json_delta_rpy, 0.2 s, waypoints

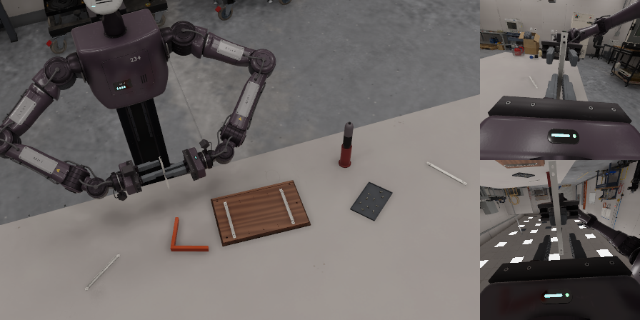R 451 -16 997, 0 100 0, -100 0 -1, 36. L 452 12 961, 0 -100 0, -100 0 0, 9. Base. Camera 1666 -96 2324, -64 19 -75, 37 93 -7

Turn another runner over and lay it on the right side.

{"right": {"position": {"x": 0.1, "y": -22.8, "z": 0.4}, "rotation": {"roll": -0.5, "pitch": 0.3, "yaw": 0.0}}, "left": {"position": {"x": -0.7, "y": 7.6, "z": 0.3}, "rotation": {"roll": 0.0, "pitch": -0.1, "yaw": 0.0}, "grip": 0.00}, "base": {"forward": 0.0, "left": 0.1, "turn_left": 0.0}}
